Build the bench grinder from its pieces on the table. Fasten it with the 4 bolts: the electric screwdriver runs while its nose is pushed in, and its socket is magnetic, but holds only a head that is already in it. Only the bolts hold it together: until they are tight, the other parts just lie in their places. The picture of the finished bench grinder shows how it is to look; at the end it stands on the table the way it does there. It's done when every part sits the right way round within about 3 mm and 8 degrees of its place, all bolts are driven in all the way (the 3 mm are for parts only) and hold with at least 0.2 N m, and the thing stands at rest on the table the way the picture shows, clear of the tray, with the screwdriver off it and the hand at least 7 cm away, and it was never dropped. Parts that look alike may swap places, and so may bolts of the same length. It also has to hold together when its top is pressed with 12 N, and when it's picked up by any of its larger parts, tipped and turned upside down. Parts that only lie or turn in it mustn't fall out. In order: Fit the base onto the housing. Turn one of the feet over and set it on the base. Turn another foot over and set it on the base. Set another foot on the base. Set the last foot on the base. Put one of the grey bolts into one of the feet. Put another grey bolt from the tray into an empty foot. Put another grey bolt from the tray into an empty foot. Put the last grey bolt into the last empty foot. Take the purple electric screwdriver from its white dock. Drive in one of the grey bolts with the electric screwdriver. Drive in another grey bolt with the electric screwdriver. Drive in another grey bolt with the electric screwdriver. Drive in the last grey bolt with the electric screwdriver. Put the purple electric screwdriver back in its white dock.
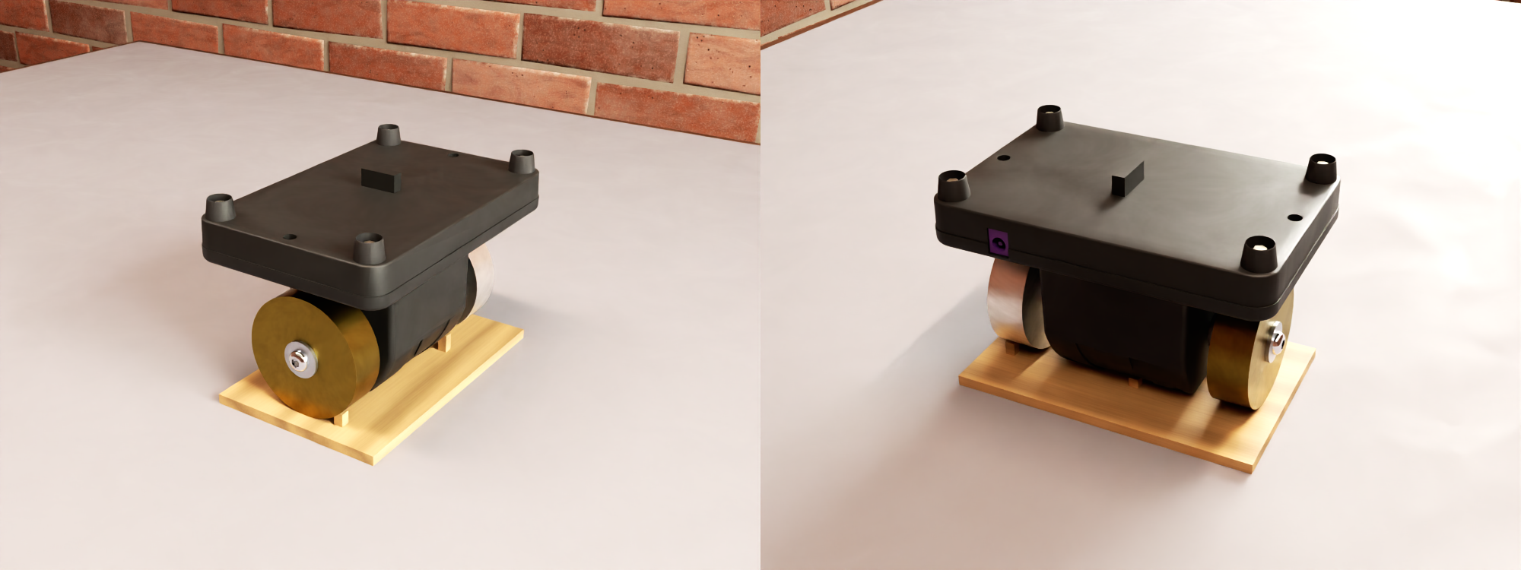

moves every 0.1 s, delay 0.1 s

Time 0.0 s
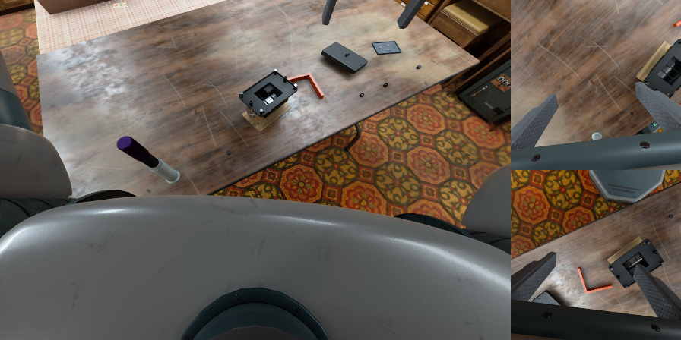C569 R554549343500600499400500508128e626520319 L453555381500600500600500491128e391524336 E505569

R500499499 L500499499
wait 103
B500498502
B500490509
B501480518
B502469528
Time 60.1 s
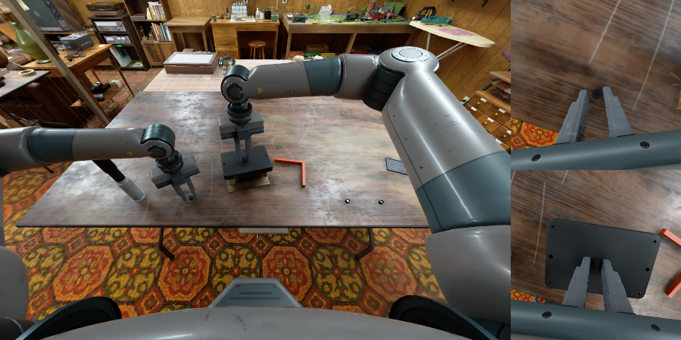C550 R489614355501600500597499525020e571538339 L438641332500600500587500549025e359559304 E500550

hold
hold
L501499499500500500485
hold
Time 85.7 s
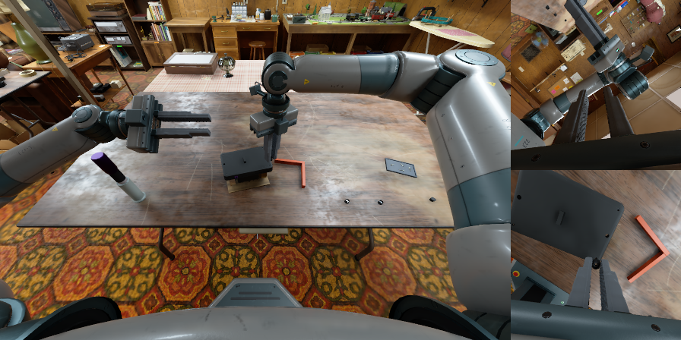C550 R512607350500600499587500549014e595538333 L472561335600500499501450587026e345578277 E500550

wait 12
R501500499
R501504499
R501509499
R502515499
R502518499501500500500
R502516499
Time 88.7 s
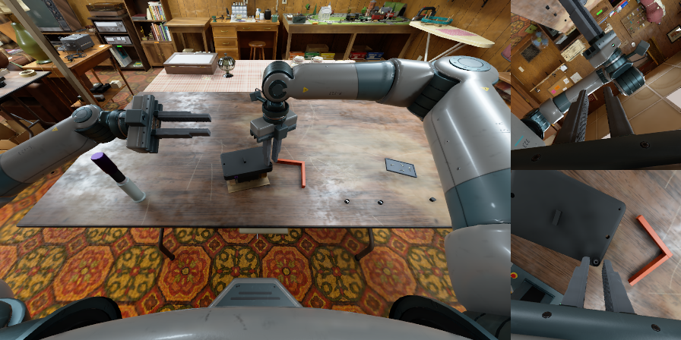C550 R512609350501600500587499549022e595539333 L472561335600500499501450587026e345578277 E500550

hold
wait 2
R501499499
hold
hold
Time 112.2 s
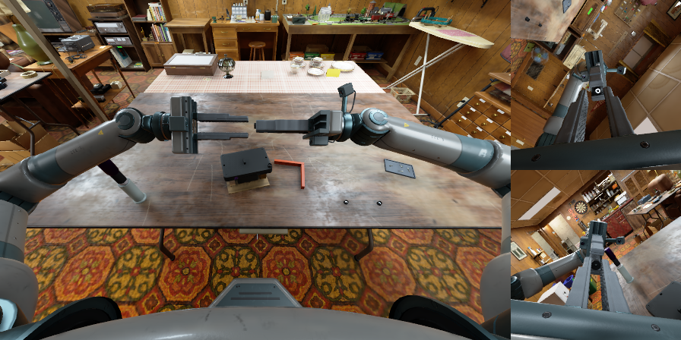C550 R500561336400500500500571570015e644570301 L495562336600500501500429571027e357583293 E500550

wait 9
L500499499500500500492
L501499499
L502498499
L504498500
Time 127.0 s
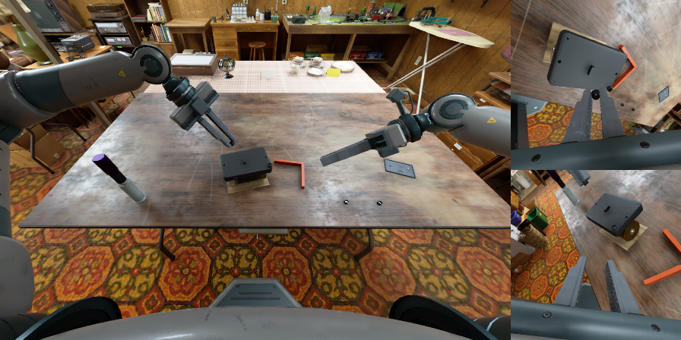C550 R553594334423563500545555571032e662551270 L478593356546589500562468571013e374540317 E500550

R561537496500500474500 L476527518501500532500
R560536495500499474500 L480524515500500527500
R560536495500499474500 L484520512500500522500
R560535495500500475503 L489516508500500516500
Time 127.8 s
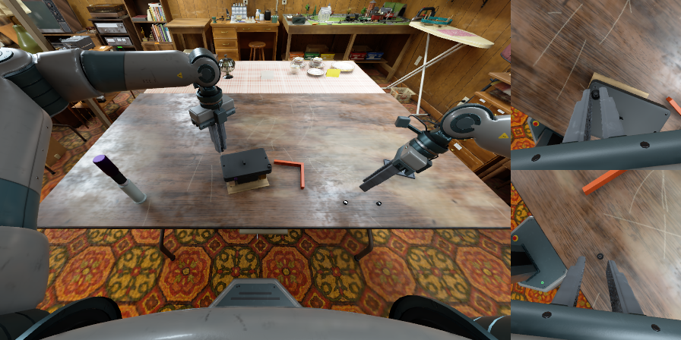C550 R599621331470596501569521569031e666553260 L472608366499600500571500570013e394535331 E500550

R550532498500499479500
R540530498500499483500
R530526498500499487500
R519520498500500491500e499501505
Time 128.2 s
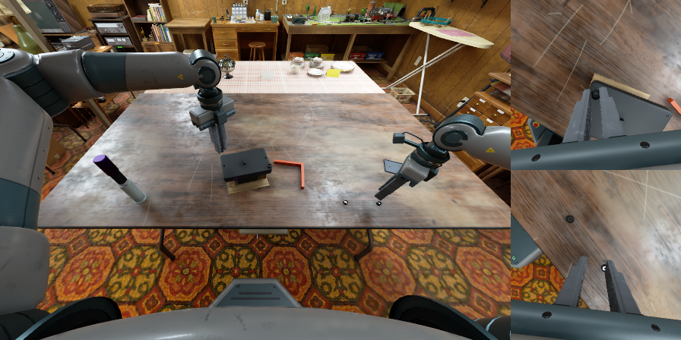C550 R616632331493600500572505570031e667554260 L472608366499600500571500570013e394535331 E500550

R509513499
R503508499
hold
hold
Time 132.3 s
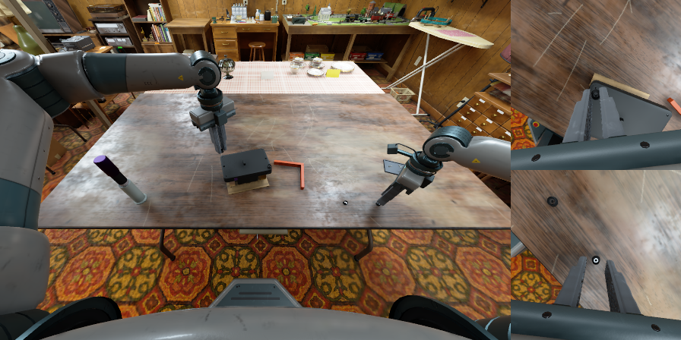C550 R619638330500600500572500570028e666555261 L472609366500600500571500570013e394536331 E500550

R501514498500500500500 L499516499
R500516498 L499518499
R500513498 L499514499
R500509499 L499508499
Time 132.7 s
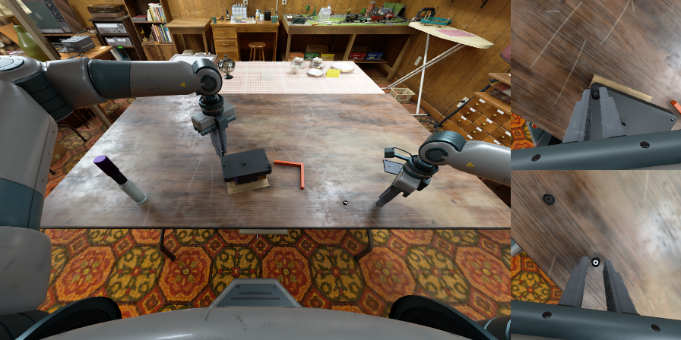C550 R620643330500600500572501570025e666556261 L472615366500600500571500570013e394539332 E500550

hold
R499501499
hold
R499499499500500500484 L499500499500500500515
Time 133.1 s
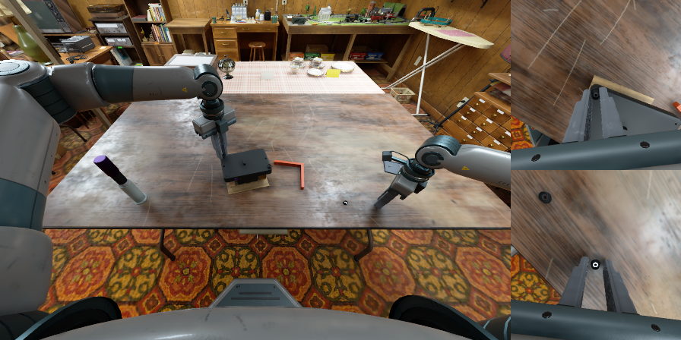C550 R620645330500600500572500570025e666557261 L472616366500600500571500570013e394540332 E500550

L499499499500500500509
L499499499
hold
R499496499 L499497499
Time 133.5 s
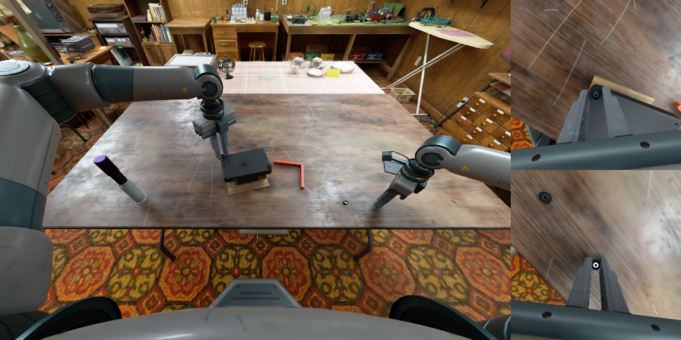C550 R620645330499600500572501570013e666557261 L472616366499600500571500570022e394540332 E500550

R500490499 L499491499
R500483499 L499484499
R499479499 L499480499
R499481499 L499481499
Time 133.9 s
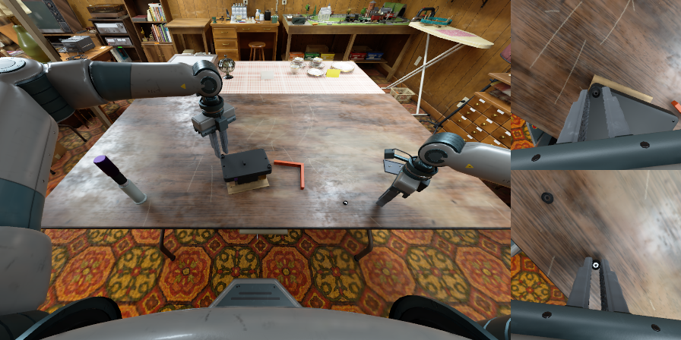C550 R620640330499600500572501570013e666556260 L472612366499600500572500570022e394538332 E500550

R499487499
hold
L499498499
hold
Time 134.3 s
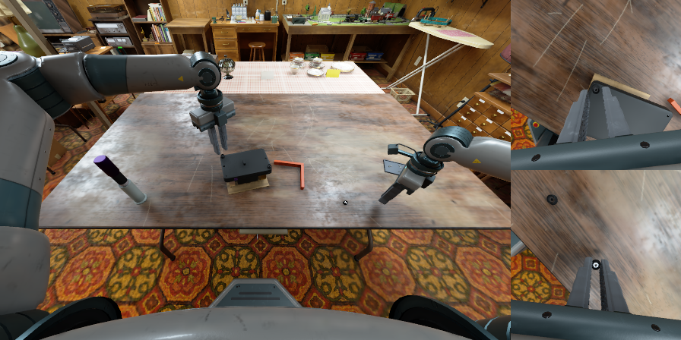C550 R620638330499600500572501570013e666555260 L472609367500600500571500570022e394536332 E500550

hold
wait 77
R498498500 L498498498
R496496501 L497496496
R490493503 L492493492
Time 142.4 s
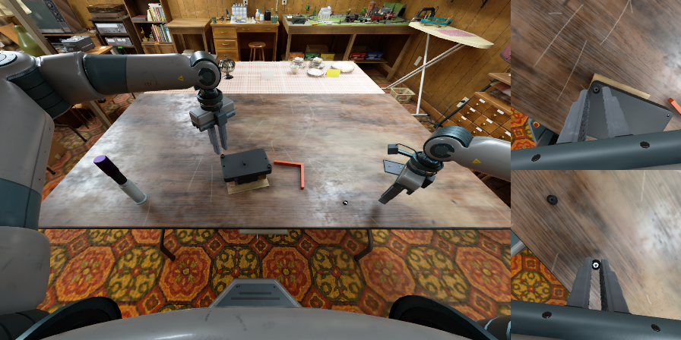C550 R620637330499600500572501570013e666555260 L471609366499600500572500570022e394536331 E500550

R482490505 L485490487
R471487510 L475487479
R460484514 L466484471
R451482518e484498547 L459483464e460490471
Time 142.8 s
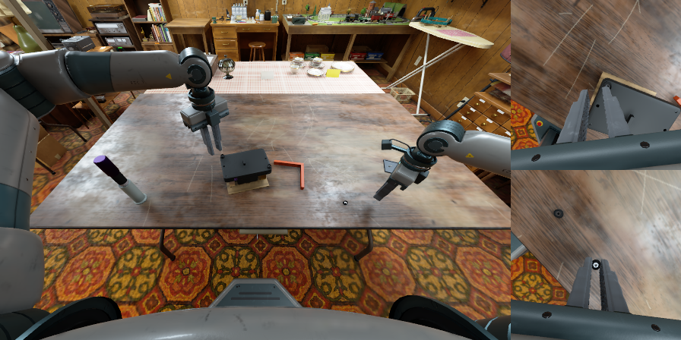C550 R611634333500600500572500570013e664555268 L464605360499600500571500570022e386534326 E500550

R445482521 L456482460
R442482523 L455482457
R441483524 L454481457
R440484524 L453480456
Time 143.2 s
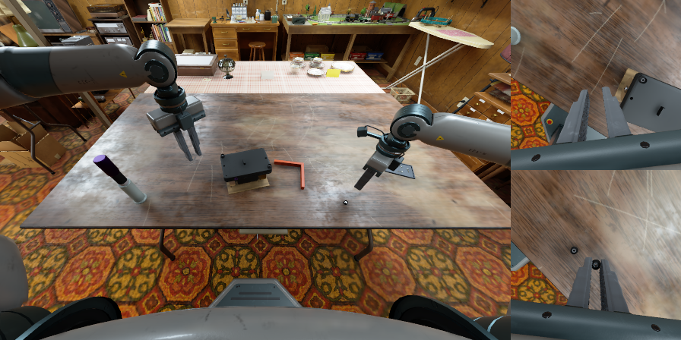C550 R589627342500600499570500571013e654554288 L445598344500600501570500571022e367530309 E500550

R440483524e464494556 L452480456
R441483523 L452480457
R441484521 L453479457
R441486521 L457481461
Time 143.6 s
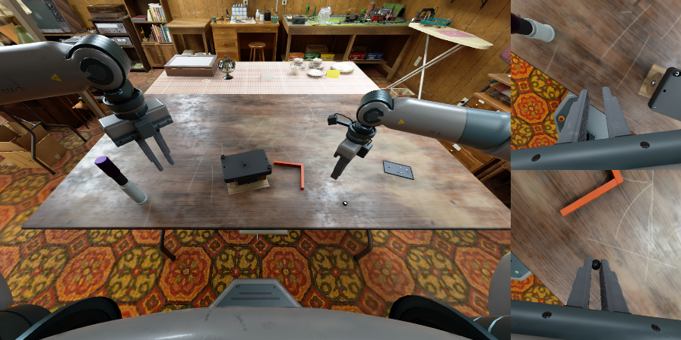C550 R567623349500600499572500570013e640553304 L428593330500600501571499570022e351531295 E500550

R440485522 L462484466
R440484523e450491545 L471488474
R440485523 L479492481
R441484523 L488495488
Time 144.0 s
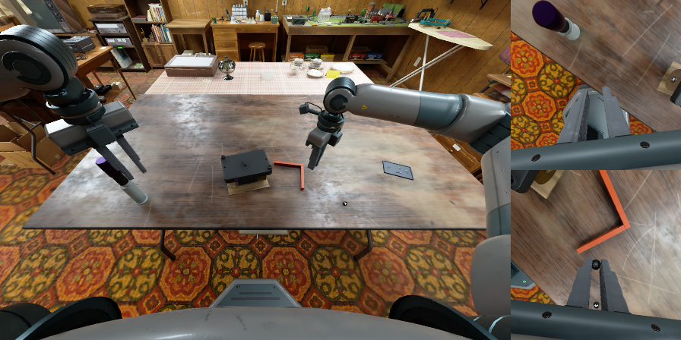C550 R547619357500600499572500570013e623551320 L417589321500600501571500570022e343533282 E500550

R441483523
R441481523
R441482523
R443484522
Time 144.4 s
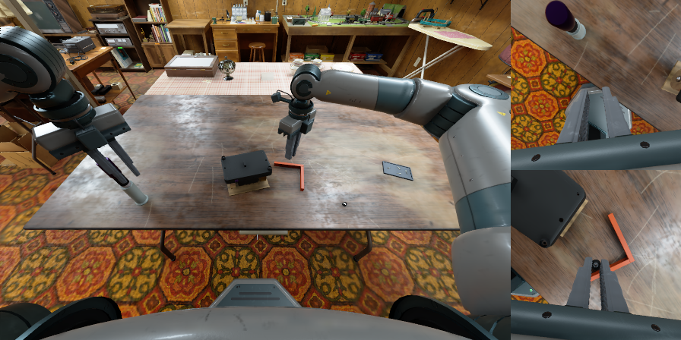C550 R526614366500600499572500570013e604549332 L416589320500600500571500570022e342534280 E500550

R446486522
R454489519
R463493514
R475498509
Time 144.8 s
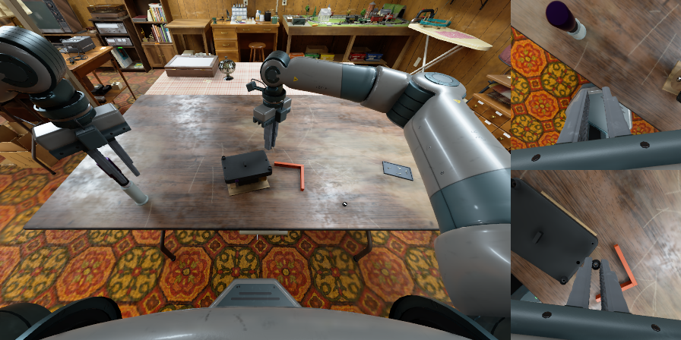C550 R509610373501600499572500570013e587547338 L416589319500600500571500570022e342534280 E500550

R486501505
R494502503
hold
hold
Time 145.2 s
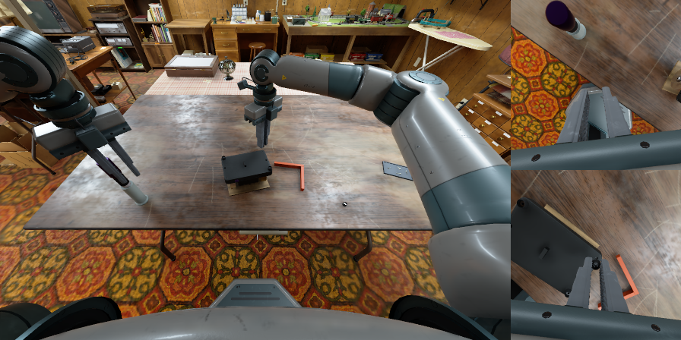C550 R505611375500600500572500570013e583548339 L416589319500600500571500570022e342534280 E500550

hold
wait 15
R501502499
R501508499
R502515499
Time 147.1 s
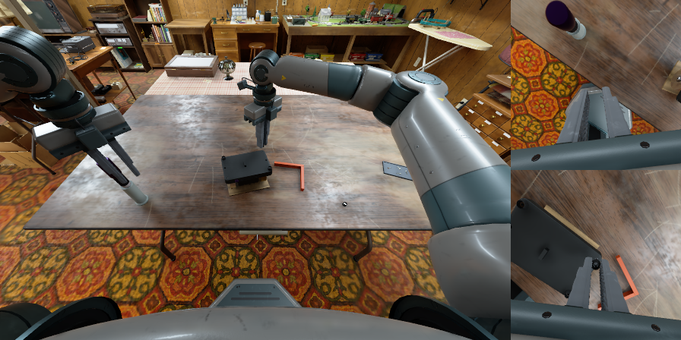C550 R505611375500600500572500570013e583548339 L416589319500600500571500570022e342534280 E500550

R503519499
R503517499
R502512499
R502507499
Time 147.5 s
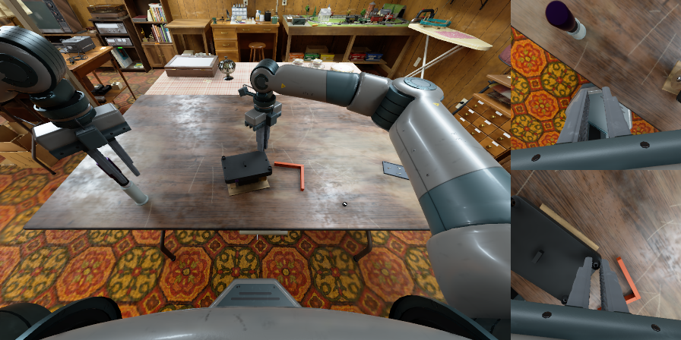C550 R506617375500600500572500570013e583551339 L416589319500600500571500570022e342534280 E500550

R501502499500500500515
R501500499500500500509
hold
hold
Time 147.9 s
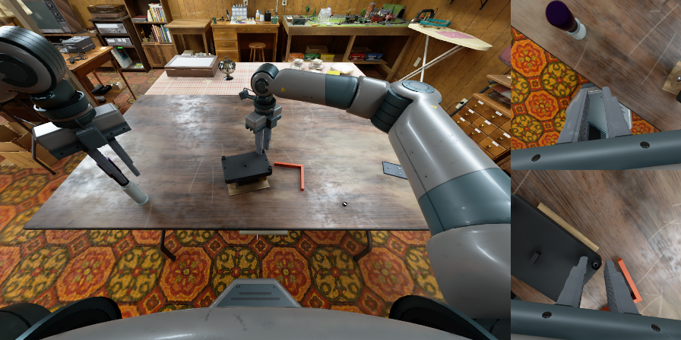C550 R506619375500600500572500570022e583552339 L416589319500600500571500570022e342534280 E500550

hold
R501494499
R501488498
R501482498
R501480498
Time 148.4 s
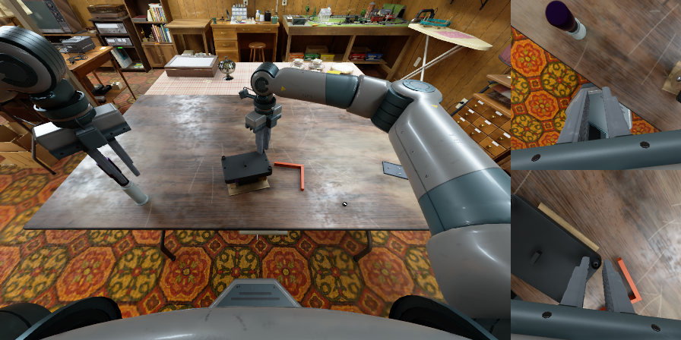C550 R506617374500600500572500570022e583550339 L416589319500600500571500570022e342534280 E500550

R501484499
hold
hold
hold
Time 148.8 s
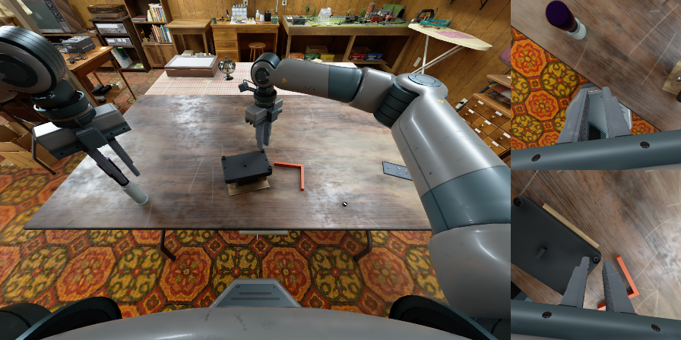C550 R506612374500600500572500570022e583548339 L416589319500600500571500570022e342534280 E500550

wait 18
R503498498
R506496496
R513495492
R520495487500500500504
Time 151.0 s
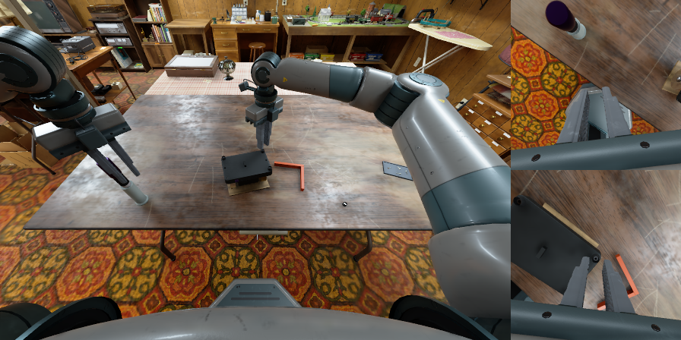C550 R507611374500600500572500570022e585548339 L416589319500600500571500570022e342534280 E500550

R531495482
R540496477500500500500
R549499472
R554502469
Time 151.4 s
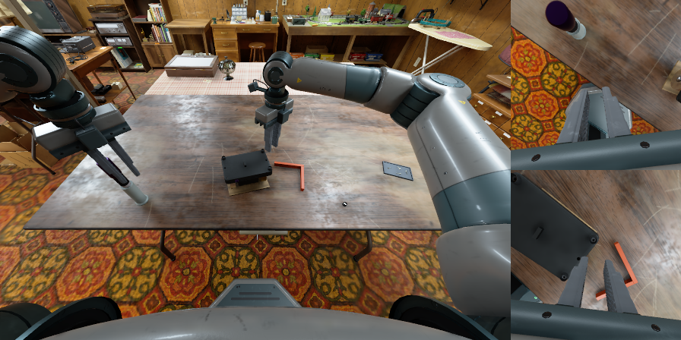C550 R518610368500600500572500570026e599548334 L416589319500600500571500570022e342534280 E500550

R556506468
R557508468
R556512467
R556515467499500500505
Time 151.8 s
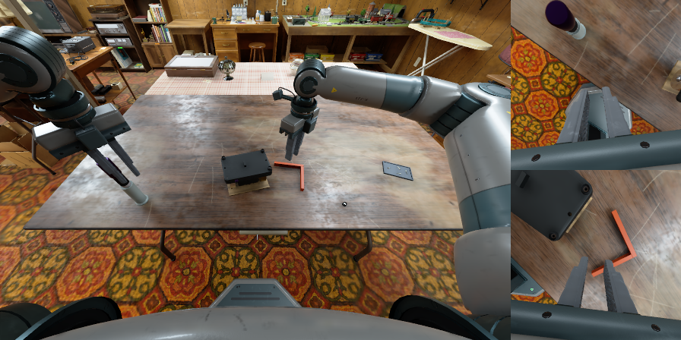C550 R534612359500600500572500570026e613549327 L416589320500600500571500570022e342534280 E500550

R554517467e549508462
R553518468
R552520469
R553524469
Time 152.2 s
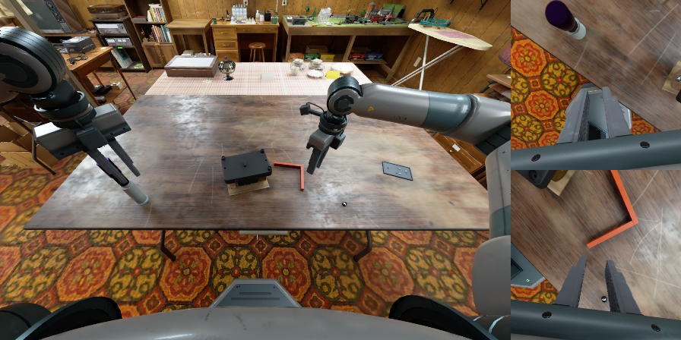C550 R555619346500600500571500570031e635553310 L416589320500600500571500570022e342534280 E500550

R552526469
R549528470
R544529473
R537530477
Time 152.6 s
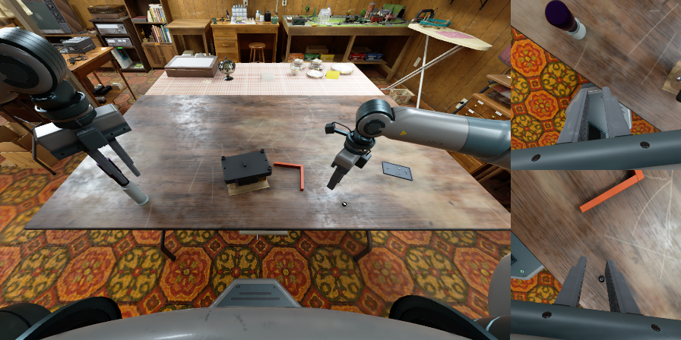C550 R573629337499600500571501571031e650559294 L417590319500600500571500571022e344535279 E500550

R529527482
R521523488
R513518493
R507513497
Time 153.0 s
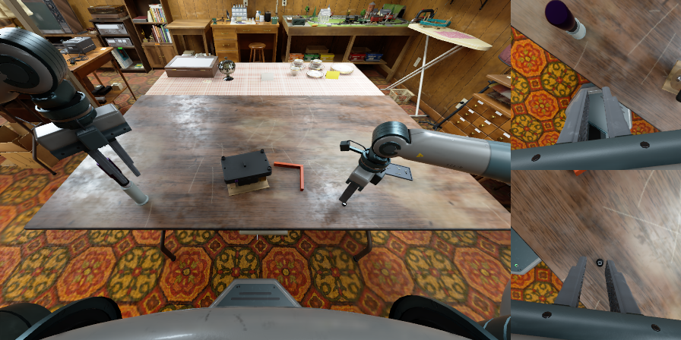C550 R583638332499600499571501571031e655561285 L417590319500600500571500571022e343535279 E500550

hold
hold
hold
hold
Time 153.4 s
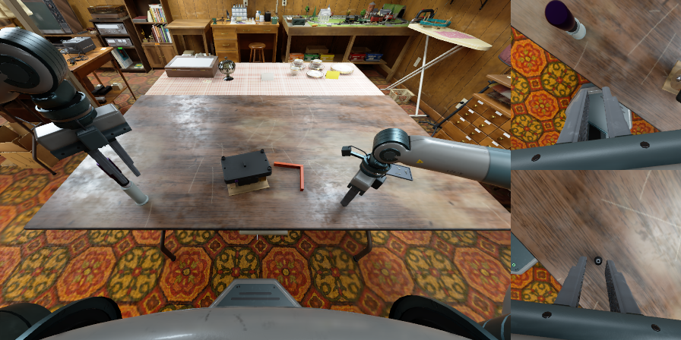C550 R584641331500600499571501571031e655562285 L417590319500600500571500571022e344535279 E500550

hold
hold
hold
hold
hold
hold
hold
hold
hold
hold
L500499499
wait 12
R501502499500500500497
R502506500e500499501
R504511500501500500504
R505515500
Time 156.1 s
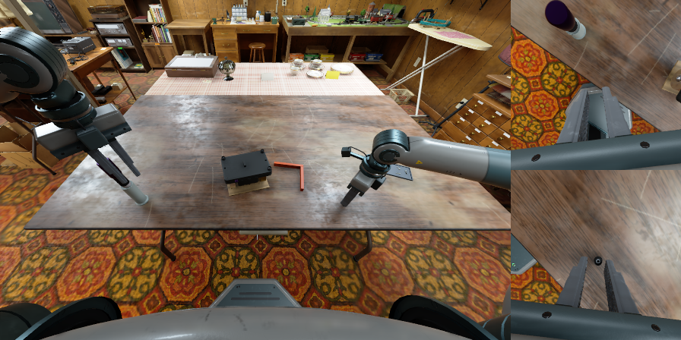C550 R585642331500600499571501571025e655562285 L417590319500600500571500571022e344535279 E500550

R505517499
R503514499500500500500
R502509499
hold
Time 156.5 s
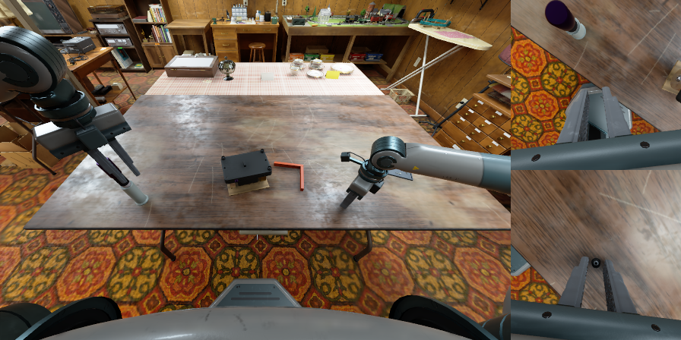C550 R585647330500600500572500570025e653563283 L416589320500600500571500570022e342534280 E500550

hold
hold
R500500499500500500484
hold
hold
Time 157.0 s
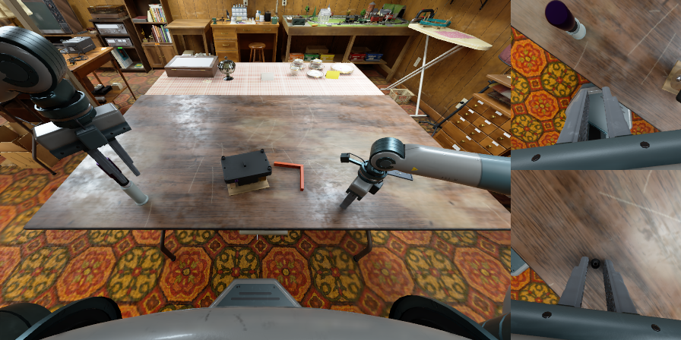C550 R585647330500600500571500570014e653563283 L416589320500600500571500570022e342534280 E500550

hold
R500496500500500500495
R500490500
R501483499
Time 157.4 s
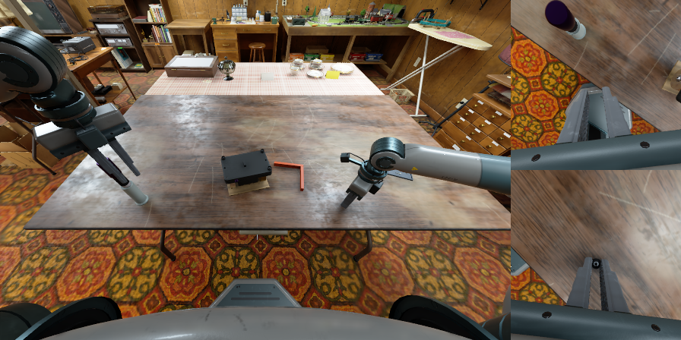C550 R585647330500600499572501570014e653563283 L416589320500600500571500570022e342534280 E500550

R501479499
R501482499
R500489499
hold
